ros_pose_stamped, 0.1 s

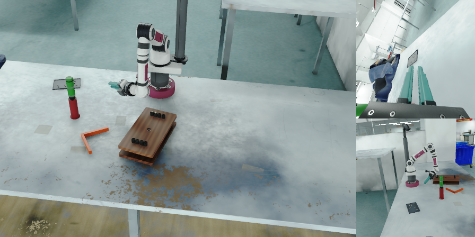R 159 -223 113, -58 -76 -31, -12 45 -88, 10. Camera 1758 244 1191, -79 -6 -62, -11 99 4
pose: {position: {x: 0.1595, y: -0.2226, z: 0.1126}, orientation: {x: -0.111, y: -0.801, z: 0.512, w: 0.290}}
gripper: {position: 0.0101}

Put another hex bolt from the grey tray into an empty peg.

pose: {position: {x: 0.1391, y: -0.2588, z: 0.1081}, orientation: {x: -0.247, y: -0.807, z: 0.467, w: 0.265}}
